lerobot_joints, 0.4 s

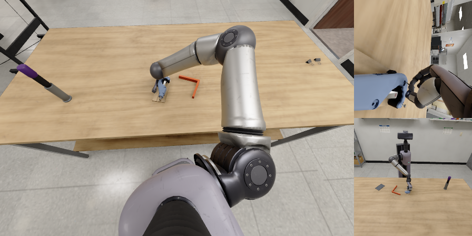R joints 115 28 39 94 52 45 -123, 616 -153 50, 20 -49 -85, 92 38 0, 0, tips 14 34 90, 16 45 91, 6 36 58, -8 34 52. Torso joints 669. Base. Head -24 64. Camera 108 -26 561, 40 -18 -90, -41 -91 0
{"j1.pos": 115.5, "j2.pos": 27.6, "j3.pos": 39.2, "j4.pos": 93.6, "j5.pos": 52.4, "j6.pos": 45.3, "j7.pos": -122.8, "grip.pos": 0, "thumb_x.pos": 14.1, "thumb_y.pos": 33.7, "thumb_z.pos": 90.1, "index_x.pos": 15.8, "index_y.pos": 44.9, "index_z.pos": 91.1, "middle_x.pos": 5.8, "middle_y.pos": 36.4, "middle_z.pos": 58.0, "ring_x.pos": -8.2, "ring_y.pos": 34.1, "ring_z.pos": 51.9, "t1.pos": 669.2, "forward.pos": 0.0, "left.pos": 0.0, "turn_left.pos": 0.0, "pan.pos": -23.9, "tilt.pos": 64.0}

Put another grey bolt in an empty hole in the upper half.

{"j1.pos": 114.8, "j2.pos": 27.6, "j3.pos": 39.0, "j4.pos": 93.4, "j5.pos": 51.6, "j6.pos": 45.1, "j7.pos": -122.2, "grip.pos": 0, "thumb_x.pos": 14.0, "thumb_y.pos": 34.7, "thumb_z.pos": 89.8, "index_x.pos": 16.0, "index_y.pos": 43.7, "index_z.pos": 89.6, "middle_x.pos": 5.8, "middle_y.pos": 36.5, "middle_z.pos": 58.2, "ring_x.pos": -8.2, "ring_y.pos": 34.1, "ring_z.pos": 52.0, "t1.pos": 669.2, "forward.pos": 0.0, "left.pos": -0.1, "turn_left.pos": 0.0, "pan.pos": -23.8, "tilt.pos": 64.0}
